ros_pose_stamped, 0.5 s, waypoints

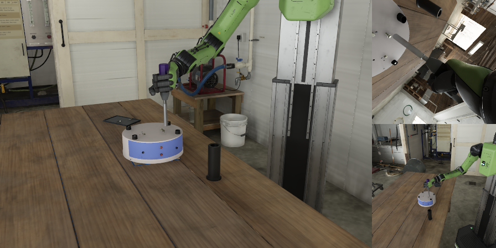R 546 -400 259, 78 -62 -12, 60 78 -17, 0, tips 35 66 101, 20 38 68, 6 38 67, -9 33 64. Base. Camera 1530 242 508, -85 -43 -31, -45 89 -1
pose: {position: {x: 0.5455, y: -0.3998, z: 0.2594}, orientation: {x: 0.185, y: 0.726, z: -0.272, w: 0.604}}
gripper: {position: 0.0000}
thumb: {thumb_x: 0.0348, thumb_y: 0.0656, thumb_z: 0.1011}
index: {index_x: 0.0202, index_y: 0.0383, index_z: 0.0675}
middle: {middle_x: 0.0060, middle_y: 0.0376, middle_z: 0.0672}
ring: {ring_x: -0.0087, ring_y: 0.0331, ring_z: 0.0637}
base: {forward: 0.0000, left: 0.0000, turn_left: 0.000}

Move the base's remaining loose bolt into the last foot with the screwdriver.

pose: {position: {x: 0.5462, y: -0.4059, z: 0.2502}, orientation: {x: 0.185, y: 0.728, z: -0.271, w: 0.602}}
thumb: {thumb_x: 0.0338, thumb_y: 0.0679, thumb_z: 0.1004}
index: {index_x: 0.0207, index_y: 0.0442, index_z: 0.0565}
middle: {middle_x: 0.0063, middle_y: 0.0454, middle_z: 0.0563}
ring: {ring_x: -0.0104, ring_y: 0.0427, ring_z: 0.0501}
base: {forward: 0.0000, left: 0.0000, turn_left: -0.001}
